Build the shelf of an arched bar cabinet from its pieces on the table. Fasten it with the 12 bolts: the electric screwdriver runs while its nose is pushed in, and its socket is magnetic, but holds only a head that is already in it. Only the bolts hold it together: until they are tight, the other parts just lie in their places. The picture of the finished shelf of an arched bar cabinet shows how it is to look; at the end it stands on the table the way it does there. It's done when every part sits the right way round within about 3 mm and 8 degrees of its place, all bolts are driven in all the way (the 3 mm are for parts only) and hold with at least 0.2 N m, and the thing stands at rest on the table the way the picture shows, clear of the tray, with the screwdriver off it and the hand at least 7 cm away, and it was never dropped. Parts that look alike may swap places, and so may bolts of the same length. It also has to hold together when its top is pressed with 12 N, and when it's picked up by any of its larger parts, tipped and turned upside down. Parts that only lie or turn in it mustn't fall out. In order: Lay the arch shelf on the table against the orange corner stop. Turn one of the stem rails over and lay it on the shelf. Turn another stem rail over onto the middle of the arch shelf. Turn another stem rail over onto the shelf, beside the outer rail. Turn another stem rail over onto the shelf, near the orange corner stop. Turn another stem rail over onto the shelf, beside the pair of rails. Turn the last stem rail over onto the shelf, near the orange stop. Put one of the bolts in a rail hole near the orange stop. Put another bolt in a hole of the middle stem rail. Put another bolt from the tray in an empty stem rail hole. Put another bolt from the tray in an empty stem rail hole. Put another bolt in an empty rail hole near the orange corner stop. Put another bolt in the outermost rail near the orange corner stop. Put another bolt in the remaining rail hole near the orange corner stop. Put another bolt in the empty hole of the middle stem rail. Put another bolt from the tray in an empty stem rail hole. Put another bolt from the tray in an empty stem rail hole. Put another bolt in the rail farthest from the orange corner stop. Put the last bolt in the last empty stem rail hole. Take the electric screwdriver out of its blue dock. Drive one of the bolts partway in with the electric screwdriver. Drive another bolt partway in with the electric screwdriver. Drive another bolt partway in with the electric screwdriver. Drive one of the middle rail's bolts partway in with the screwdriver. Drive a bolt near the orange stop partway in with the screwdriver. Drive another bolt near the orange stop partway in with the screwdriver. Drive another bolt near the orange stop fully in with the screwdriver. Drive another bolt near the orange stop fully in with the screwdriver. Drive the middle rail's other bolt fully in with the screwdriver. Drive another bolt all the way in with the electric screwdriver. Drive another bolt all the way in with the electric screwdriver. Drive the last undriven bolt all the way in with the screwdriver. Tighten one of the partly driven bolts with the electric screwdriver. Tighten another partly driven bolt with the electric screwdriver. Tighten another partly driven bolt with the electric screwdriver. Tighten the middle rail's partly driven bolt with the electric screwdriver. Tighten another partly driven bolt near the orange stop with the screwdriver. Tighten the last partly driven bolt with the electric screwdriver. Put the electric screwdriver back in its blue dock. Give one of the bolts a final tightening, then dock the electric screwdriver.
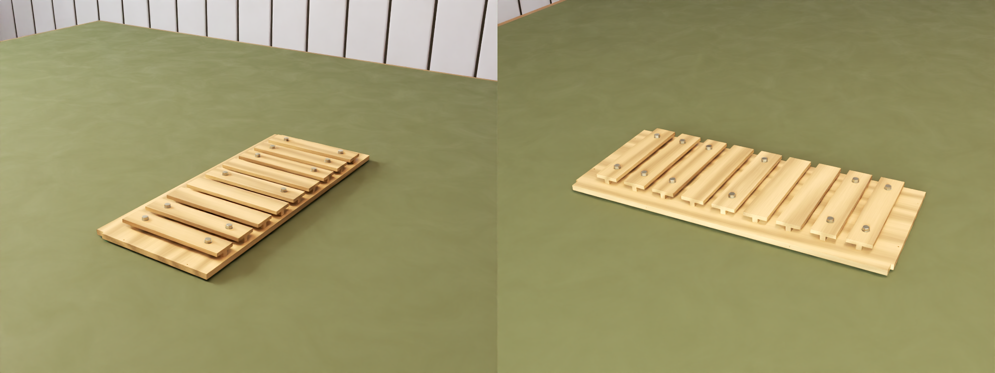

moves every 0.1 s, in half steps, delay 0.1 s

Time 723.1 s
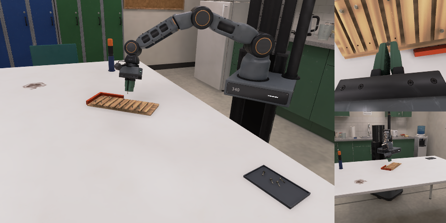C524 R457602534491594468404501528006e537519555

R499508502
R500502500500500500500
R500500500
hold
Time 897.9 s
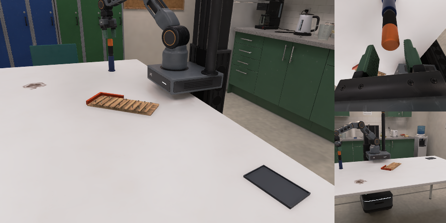C524 R408563674511599488572500570048e467491630

R501530504501502502500
R501534502
R500536500500500500500
R500534500
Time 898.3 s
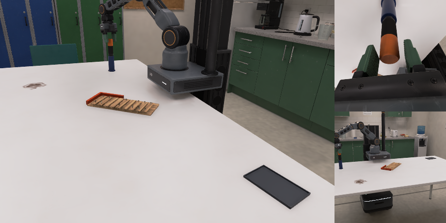C524 R408570675511599488572501569048e466493631

R500530500
R500524500
R499516498
R499508498
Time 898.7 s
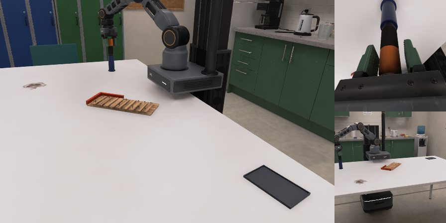C524 R408576675511599488572500569048e465495632

R500502500
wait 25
R500500500500500500460
R500500500500500500460
R500500500500500500460
hold
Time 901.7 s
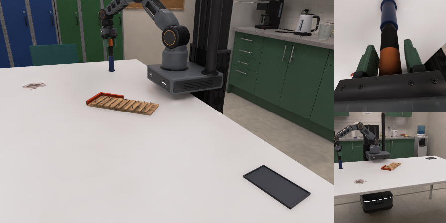C524 R408576675511599488572500569048e465495632

hold
R500500500500500500460
hold
hold
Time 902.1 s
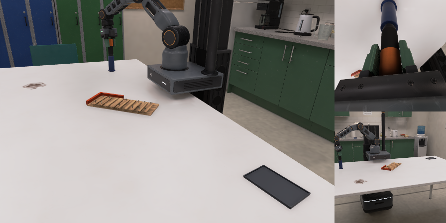C524 R408576675511599488572501569033e465495632

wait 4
R500496500
R500488500
R500472500
R500452500
R500438500
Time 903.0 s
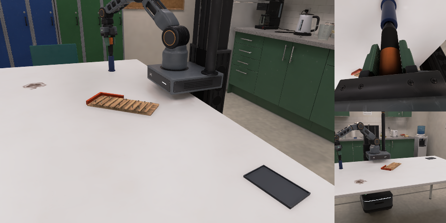C524 R408571675511599488572500569033e466493631

R499430498
R499426498
R500428500
R501430502
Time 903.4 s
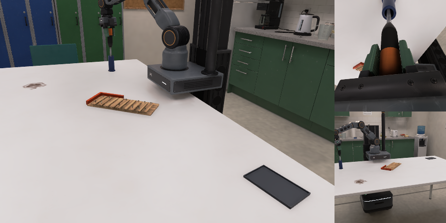C524 R408555674511599488572500569033e468490629

R501438502
R500450500
R499466498
R502484493500498500500
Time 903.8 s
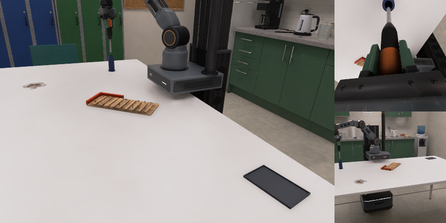C524 R408545675511599488572500569033e470488629

R506496486500494500500
R513502469500488500500
R521504447500482500500
R528506429500476500500
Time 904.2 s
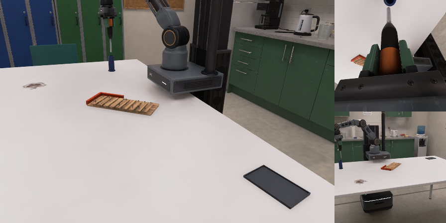C524 R411545668511599489566501575033e473484624

R535508416500470500500
R539508410500468500500
R539508409500468500500
R538508407500468500500
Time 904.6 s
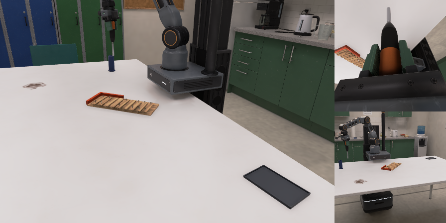C524 R419548649513599493547500588033e483474612

R538508407499468498500
R538508407499468498500
R536510407498468501500
R537510409498468501500
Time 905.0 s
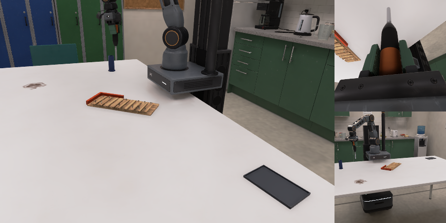C524 R427550628514599497524500597033e494469602

R539510409499468498500
R538510407499468498500
R538508407498468501500
R538508407498468501500
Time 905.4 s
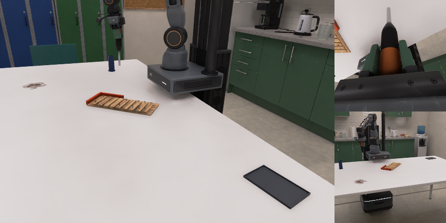C524 R436553608515599500499500600033e504467597

R539508409500468500500
R537508409499468498500
R537508409498468499500
R536508407498468501500
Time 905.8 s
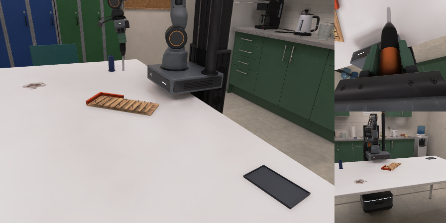C524 R445555589515599504475500597033e512467595

R536508407498468501500
R536508407498468499500
R536510407499468498500
R536510407500468500500
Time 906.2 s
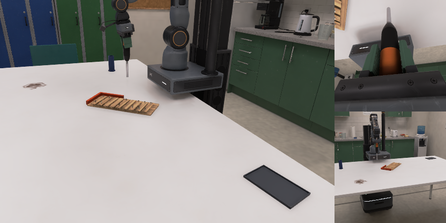C524 R453558569513599508452500588033e513467596

R538508407498470501500
R538508407498470499500
R536510407499468498500
R536510405499468498500
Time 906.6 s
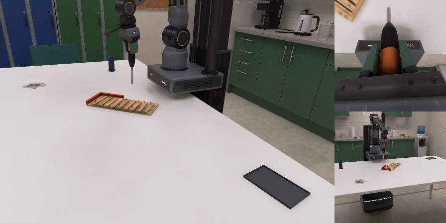C524 R462560549511599511432500574033e509467593

R536508405498468499500
R536508405498468501500
R536510405498468501500
R538512405499468498500
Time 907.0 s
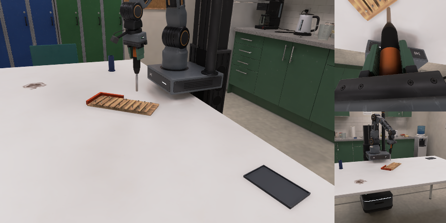C524 R470563529508599513416500555033e504468583

R538510405499468498500
R535508410498470501500
R532508419498474501500
R523506439499478498500
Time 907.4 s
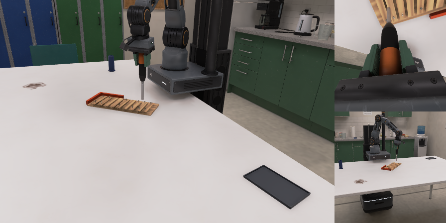C524 R478565510505599514406500535033e502472570

R514502458499486498500
R507500475498494501500
hold
R499498498500498500500
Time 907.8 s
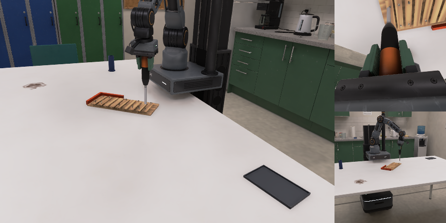C524 R480566504504599514404500528033e502473566

hold
hold
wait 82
R500500500
R498502501
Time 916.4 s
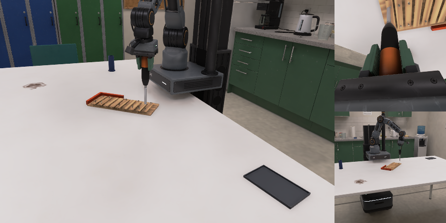C524 R480566504504599514404500528033e502473566

R497504503501500498500
R495506504501502496500
R495508504
R495508504499500498500
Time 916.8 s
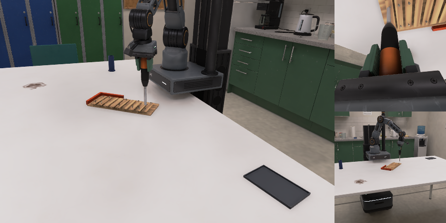C524 R479568505506599514404502528033e501474565

R495506504
R495506504501500496500
R495508504
R496510501
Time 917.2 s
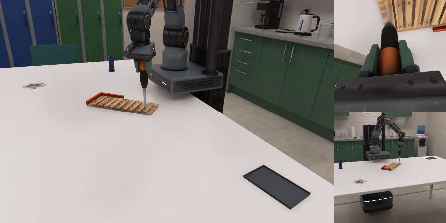C524 R478570505509599514404504528033e500474564

R500508500
R502504499
R500502500
hold
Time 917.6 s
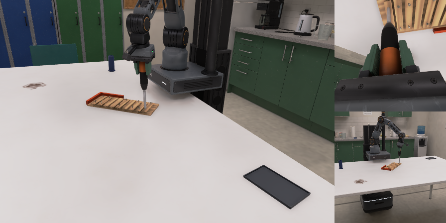C524 R478571505508599514404504528033e500475563

hold
R500500500
hold
R501502502
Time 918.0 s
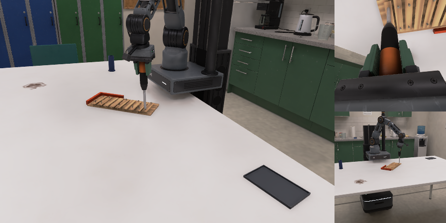C524 R478571505509599514404504528033e499475563

hold
hold
R500504500
hold
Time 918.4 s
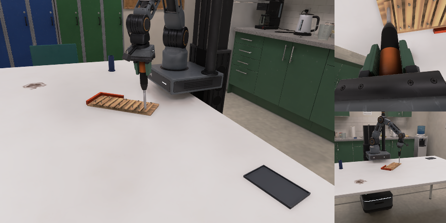C524 R478572506509599514404504528033e499475563

hold
R500498500
hold
hold
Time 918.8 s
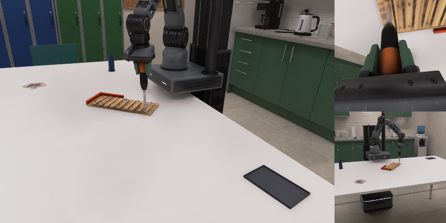C524 R478571506509599515404504528033e500475563

hold
hold
hold
hold
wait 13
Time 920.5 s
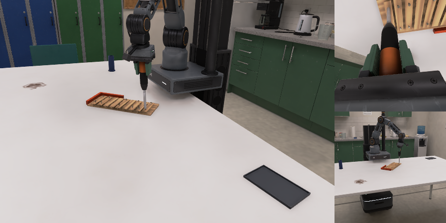C524 R478571506509599515404504528033e500475563

hold
R502500499
R506502500499500502500
R511502501499500504500
R511502501499500504500
R509504501499500504500
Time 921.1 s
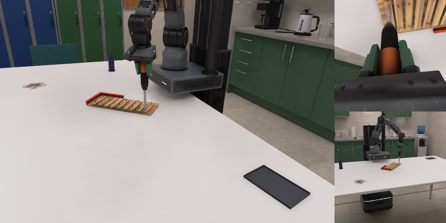C524 R479571506506599514404501528033e501474564

hold
hold
hold
R499502502
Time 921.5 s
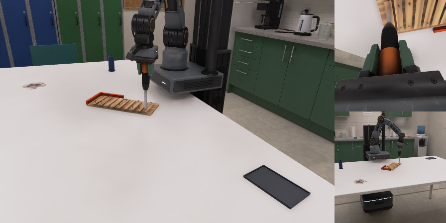C524 R480572506504599514404500528033e501474564

R498502501
hold
R498502499
R499502498
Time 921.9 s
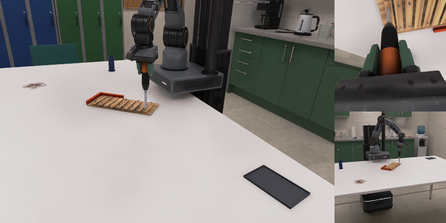C524 R480572506504599514404500528033e501474564

R501502498
hold
R502504501
R501504502
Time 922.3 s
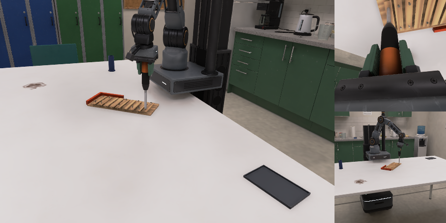C524 R480572506504599515404499528033e501474564

hold
R498502501
hold
hold
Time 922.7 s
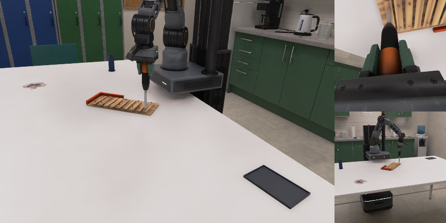C524 R480572506504599514404500528033e501474564

hold
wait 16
R500500500
R499496498
R499492498
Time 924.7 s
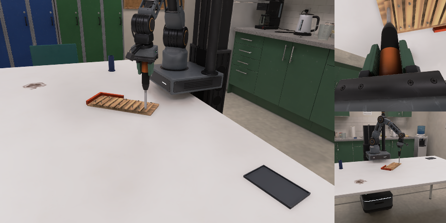C524 R480571506504599514404500528033e501474564

R500488500
R498486501
R498488501
R500486500
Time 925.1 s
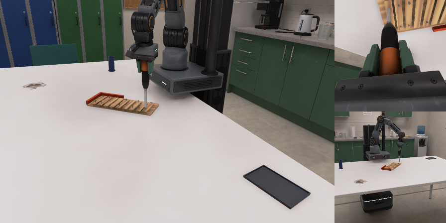C524 R480569506504599514404500528033e502474565

R500482500
R499482496
R497488490
R499494490502500499500
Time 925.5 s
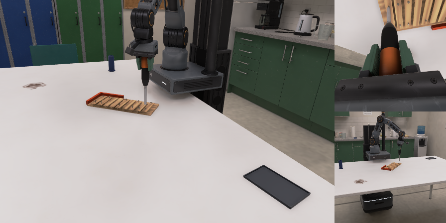C524 R480566505504599514404500528033e502473566

hold
hold
hold
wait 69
R501500502498500501500
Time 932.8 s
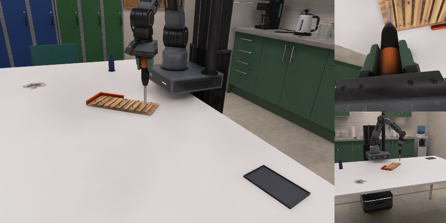C524 R480566504504599515404500528033e502474565

R499502504
R500504508496500501500
R503506510
R503504510496502501500
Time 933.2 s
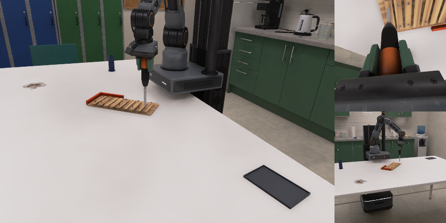C524 R480567506504599513404500528033e502473567

R502504508
R502504508496500501500
R502506508496500501500
R503506510
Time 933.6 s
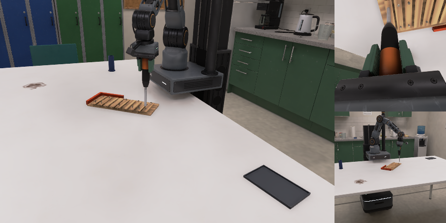C524 R480569507503599510404500529033e503472568

R501504510496502499500
R500506506
R501506502
R500506500
